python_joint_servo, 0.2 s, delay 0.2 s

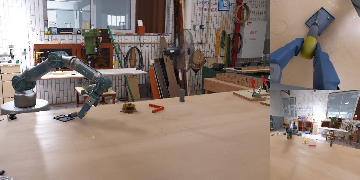R joints -36 57 57 -11 99 -18, 533 311 38, -32 -47 -82, -83 56 0, 34. Torso joints 5. Base. Camera 2053 -35 534, -89 41 -22, 42 91 1
arm.servo_j([-0.632, 0.988, 1.002, -0.187, 1.722, -0.315])
arm.gripper.move(0.034)
torso.move(0.005)
base.move(0.000, 0.000, 0.000)

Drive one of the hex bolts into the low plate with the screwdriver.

arm.servo_j([-0.597, 0.964, 1.045, -0.153, 1.710, -0.257])
arm.gripper.move(0.000)
